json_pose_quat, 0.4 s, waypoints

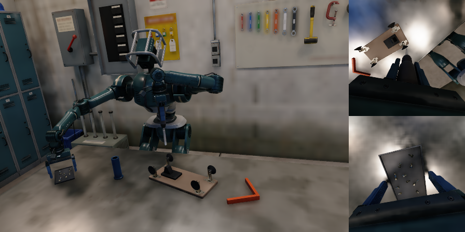R 626 -289 19, 0 0 -100, 72 -69 0, 110. L 431 233 280, 0 0 -100, -86 -51 0, 36. Base. Camera 1489 745 677, -87 -37 -32, -36 93 -10
{"right": {"position": [0.626, -0.289, 0.019], "rotation": [0.000, 0.920, 0.392, 0.000], "gripper": 0.110}, "left": {"position": [0.431, 0.233, 0.280], "rotation": [0.001, -0.869, 0.495, -0.002], "gripper": 0.036}, "base": [0.000, 0.000, 0.000]}

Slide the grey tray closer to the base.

{"right": {"position": [0.624, -0.290, 0.013], "rotation": [0.001, 0.919, 0.395, 0.002]}, "left": {"position": [0.431, 0.233, 0.281], "rotation": [-0.001, -0.866, 0.500, -0.001], "gripper": 0.000}, "base": [0.000, 0.001, 0.000]}
